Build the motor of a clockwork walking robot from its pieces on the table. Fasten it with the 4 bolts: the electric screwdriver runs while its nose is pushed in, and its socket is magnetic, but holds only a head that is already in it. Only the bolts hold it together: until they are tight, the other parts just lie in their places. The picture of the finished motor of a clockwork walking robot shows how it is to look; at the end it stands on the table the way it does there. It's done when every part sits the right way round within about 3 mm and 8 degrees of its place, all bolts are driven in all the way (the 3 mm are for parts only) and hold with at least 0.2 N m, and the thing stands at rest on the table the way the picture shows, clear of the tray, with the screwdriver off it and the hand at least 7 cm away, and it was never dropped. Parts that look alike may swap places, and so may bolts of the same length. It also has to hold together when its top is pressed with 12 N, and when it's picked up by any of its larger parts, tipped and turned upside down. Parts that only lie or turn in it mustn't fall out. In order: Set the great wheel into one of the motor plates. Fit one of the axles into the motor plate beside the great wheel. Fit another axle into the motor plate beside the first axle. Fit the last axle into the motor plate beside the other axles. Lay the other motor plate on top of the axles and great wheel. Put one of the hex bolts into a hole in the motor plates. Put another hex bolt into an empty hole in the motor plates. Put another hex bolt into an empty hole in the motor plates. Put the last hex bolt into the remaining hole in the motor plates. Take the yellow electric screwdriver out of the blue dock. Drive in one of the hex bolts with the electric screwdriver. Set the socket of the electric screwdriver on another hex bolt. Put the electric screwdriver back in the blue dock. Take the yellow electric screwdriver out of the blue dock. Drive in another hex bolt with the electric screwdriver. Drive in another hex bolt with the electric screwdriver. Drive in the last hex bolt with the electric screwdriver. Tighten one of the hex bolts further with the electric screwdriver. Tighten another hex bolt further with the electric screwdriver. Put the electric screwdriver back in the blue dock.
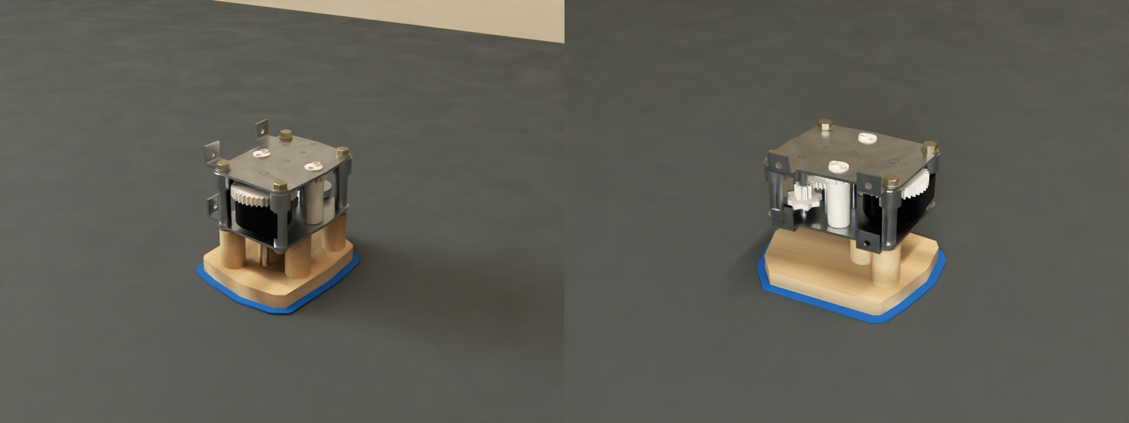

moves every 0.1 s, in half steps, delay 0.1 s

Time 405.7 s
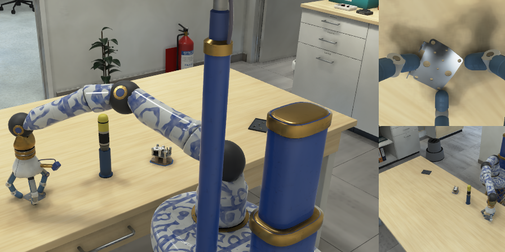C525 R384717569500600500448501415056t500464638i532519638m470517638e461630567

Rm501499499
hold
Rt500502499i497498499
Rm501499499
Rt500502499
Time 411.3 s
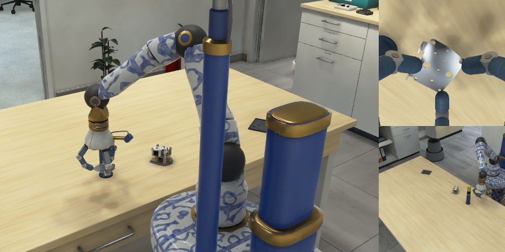C525 R441697581500600502451502413049t500467635i528517634m472516634e506590573

R588500556500498498500
R580498565500498498500
R574496574500498498500
R566498580500498498500
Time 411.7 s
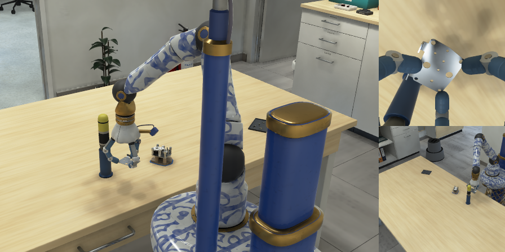C525 R459696593500600503453502412049t500467635i528517634m472516634e520586572

R559498587500498498500
R552498589502498498500
R548500590502498500500
R545500586502498500500
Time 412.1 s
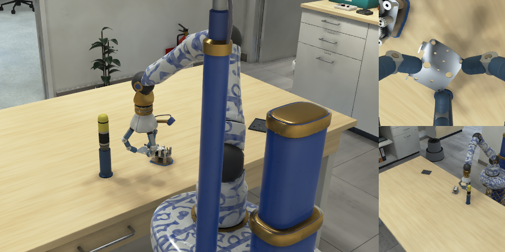C525 R471696612500600503454503411049t500467635i528517634m472516634e529589576

R540502577502498498500
R535502563502498498500
R526500551e518520520
R519502535
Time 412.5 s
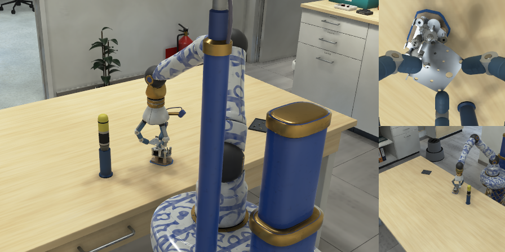C525 R480697628500600503456503410049t500467635i528517634m472516634e535594582

R510506521
R504506509
R502502502
hold
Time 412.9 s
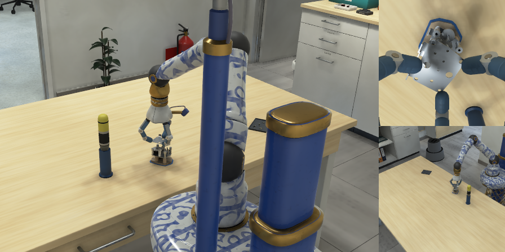C525 R482698632501600503456503410049t500467635i528517634m472516634e537596584

hold
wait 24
R500502500498498502500
R500506500493498503500
R502510500487500505500
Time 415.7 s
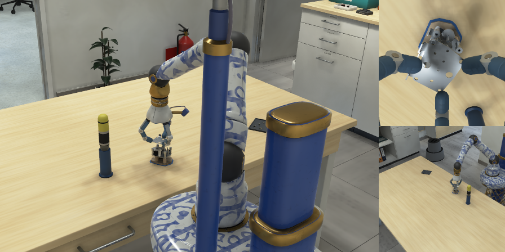C525 R482698632500600503456503410049t500467635i528517634m472516634e537596585

R503514503482500508500
R503516503484500507500
R502514500489500506500
R500510500493500503500
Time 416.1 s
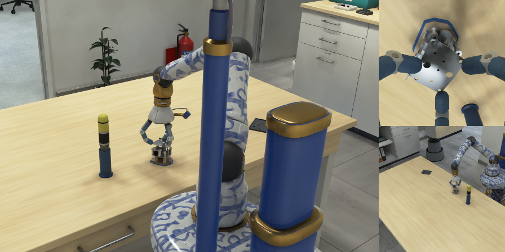C525 R482701632496600492457491410049t500467635i528517634m472516634e540602589

R500508500
hold
R500502500
hold
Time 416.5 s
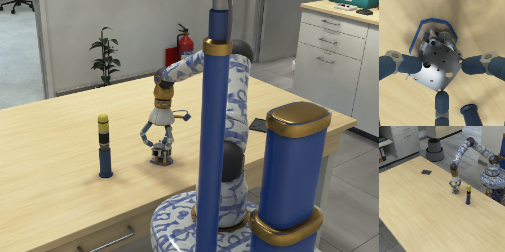C525 R482702631494599489457488411049t500467635i528517634m472516634e540604591

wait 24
R500500500
R500504500
R500506500
hold
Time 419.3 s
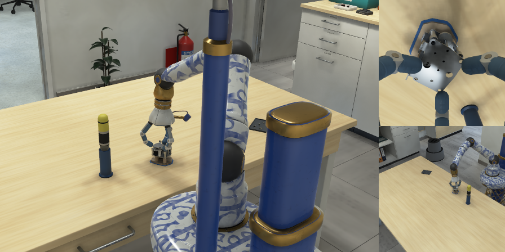C525 R482703632494599489457488411049t500467635i528517634m472516634e540604591

hold
hold
hold
R500500500
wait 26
R498500500502500498500
R498502500507500497500
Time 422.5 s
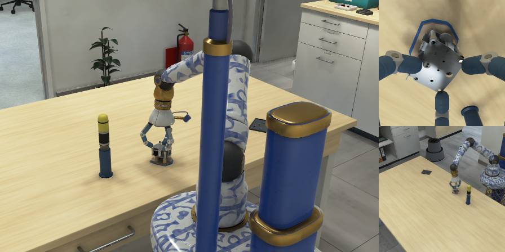C525 R482703632494599489457488411049t500467635i528517634m472516634e540604591

R498502498509500496500
R498502498509500498500t500502499
R500502500507500497500
R500500500
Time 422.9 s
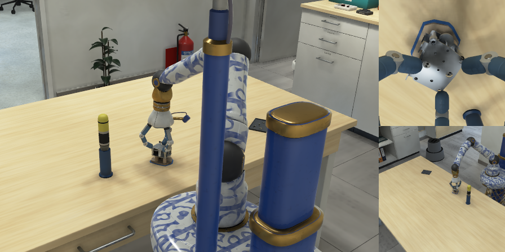C525 R482704631497600495456494410049t500467634i528517634m473516634e538602589

R500500500
hold
hold
R500500500504500499500
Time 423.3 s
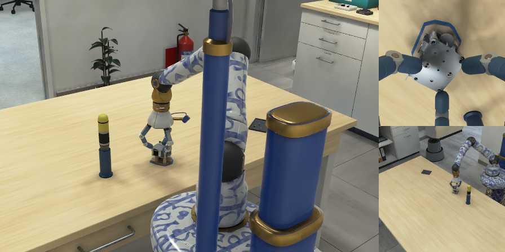C525 R482704631497600496456495410049t500467634i528517634m473516634e538602589

R498502500507500497500
R498502498505500497500
R498502500504500499500
R498502500504500499500
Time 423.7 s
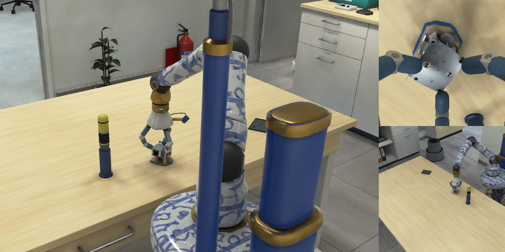C525 R482704631499600500456499410049t500467634i528517634m473516634e537600588

R500502500
hold
hold
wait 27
R500500500496500501500
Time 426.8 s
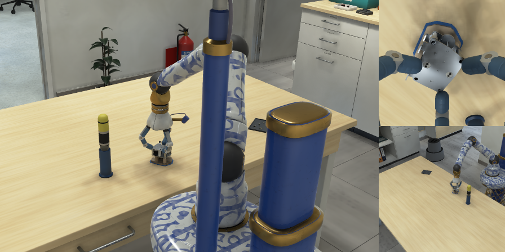C525 R482704631500600501456501410049t500467634i528517634m473516634e536600587

R500496500489500504500
R502494502484500507500m502499499
R502494502484500509500
R502496502486500507500
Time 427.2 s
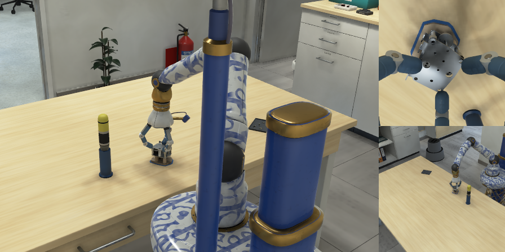C525 R482704631496600493456492410049t500467634i528517634m473516634e538602589

hold
hold
R500500500502500498500
R500502500505500497500
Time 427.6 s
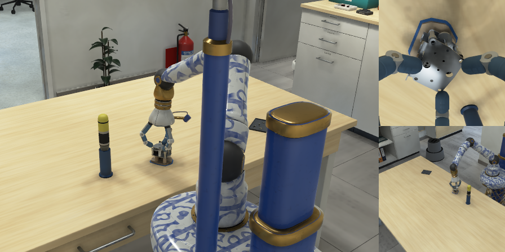C525 R482703631494599488457487411049t500467634i528517634m473516634e540605591

R498502498507500497500
R498500498509500498500
R498500498509500496500
R498502498507500497500i497498499
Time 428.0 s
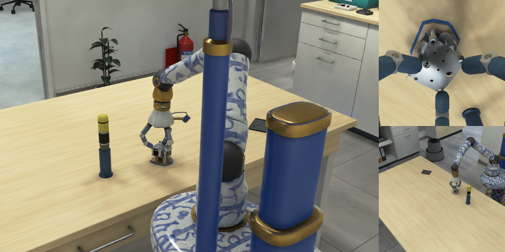C525 R482704631496600494456493410049t500467634i528516634m473516634e539603590

hold
R500500500
hold
R500500500502500498500
R500502500505500497500
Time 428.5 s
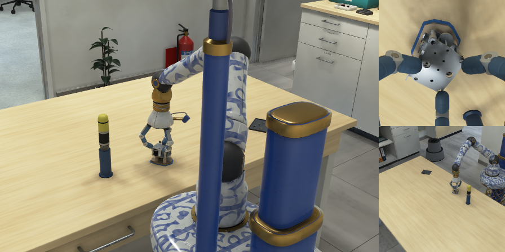C525 R482704631497600496456495410049t500467634i528516634m473516634e538601589

R498502498505500497500
R498502498504500499500
R498500498504500499500
R498500498504500499500
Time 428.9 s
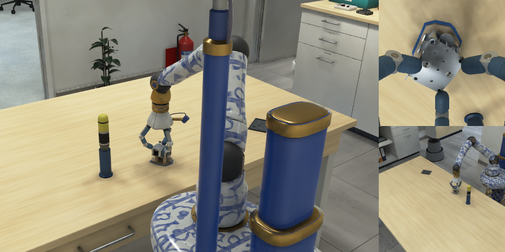C525 R482704631499600499456499410049t500467634i528516634m473516634e537600588

R500502500
hold
hold
hold
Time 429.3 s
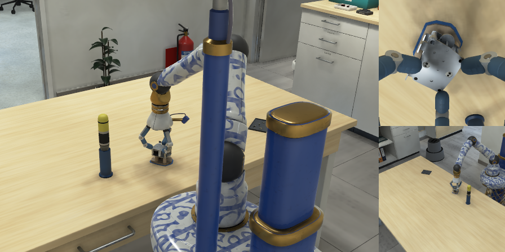C525 R482704631499600501456501410048t500467634i528516634m473516634e536599587

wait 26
R500500500498500500500
R502496500491500502500
R502494502484500507500
R501496504482500508500
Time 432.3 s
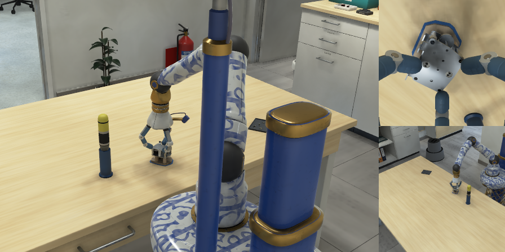C525 R482704631498600497456497410048t500467634i528516634m473516634e537600588

R501498504486500507500
R500498502493500505500
R498498500498500502500
R498500500500500498500
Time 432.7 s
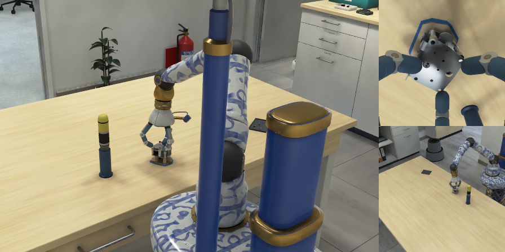C525 R482703632494599489457487411048t500467634i527516634m473516634e540604591

R498500500502500498500
R498500498507500497500
R500502498509500496500
R500502498509500496500
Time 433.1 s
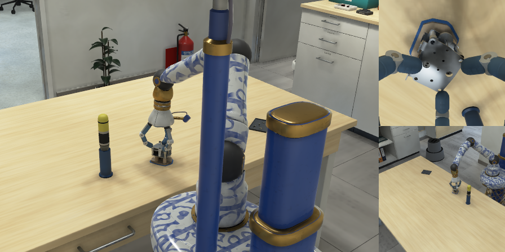C525 R482704631496600492456491411048t500467634i528516634m473516634e539603590

R500500500507500497500
R500500500
hold
hold
